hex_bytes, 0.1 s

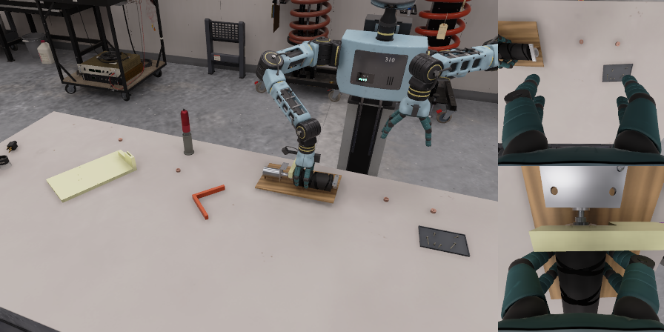R 209 880 1125, 1 100 1, 34 -1 94, 54, tips 18 -35 130, 19 36 131, -19 36 131, -19 -37 131. L 493 608 996, 0 100 0, 94 0 -35, 112, tips 19 66 131, 19 -66 131, -19 -66 131, -19 66 131. Base. Camera 929, 0 59 81, 100 0 0

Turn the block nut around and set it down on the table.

7FE80A813800800800A4E800800800800800800800800800800800800800800800800800800000800800800800800800800800800800800800800800800
